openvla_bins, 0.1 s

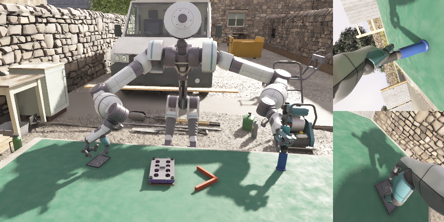R -359 232 1292, -4 95 31, -96 5 -28, 16, tips 24 33 133, 25 84 136, 9 54 92. L 631 144 1221, 74 52 -42, 61 -27 74, 0, tips 83 -118 98, 33 -95 128, 7 -77 117. Base. Camera 689, 0 -95 -33

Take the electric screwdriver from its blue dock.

128 128 128 128 128 128 33 128 128 128 128 128 128 128 128 128 128 129 128 130 128 129 0 128 128 128 128 128 128 128 129 123 128 128 128
